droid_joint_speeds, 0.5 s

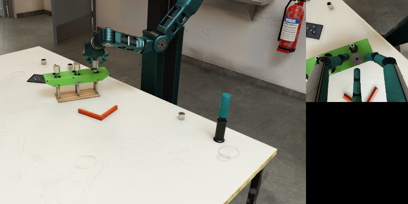R joints 108 37 72 -58 -89 -142, -215 -409 930, -36 35 -87, 92 30 -26, 45, tips 0 -31 152, 27 16 153, -26 15 152. Torso joints 675. Base. Camera 1002 -1484 1572, -55 70 -46, 77 64 5

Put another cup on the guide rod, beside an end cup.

[-0.02, 0.04, 0.07, -0.01, -0.08, -0.09, 0.67, 0.000, -0.004, 0.000, 0.000, 0.000, 0.000, -0.006, 0.003, 0.000, 0.000, 0.000, 0.000, 0.000]
